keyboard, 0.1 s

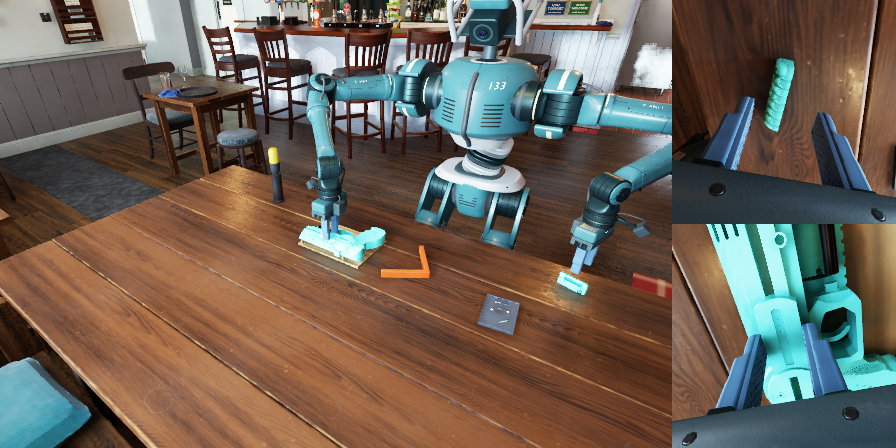R -31 621 1000, -1 100 -1, 59 1 80, 31. L 602 600 793, 0 100 0, -81 0 -59, 48. Base. Camera 1443, -1 51 86, 100 3 0

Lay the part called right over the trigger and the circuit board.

R> f1 x30
